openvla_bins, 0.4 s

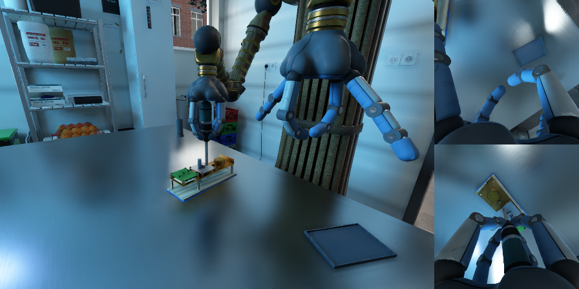R -33 -35 659, -2 97 22, -64 16 -75, 23, tips 0 -17 176, 21 5 178, 0 26 179, -20 3 176. L 176 -14 386, -1 95 31, 88 -14 45, 15, tips 0 17 163, 146 0 157, -1 -17 163, -146 0 157. Base. Camera 345, 1 -95 -32

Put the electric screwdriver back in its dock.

128 127 129 128 128 128 11 124 130 127 129 126 128 129 129 129 129 127 128 127 127 129 128 128 128 19 128 128 128 128 128 128 128 128 128 128 128 128 128 128 127
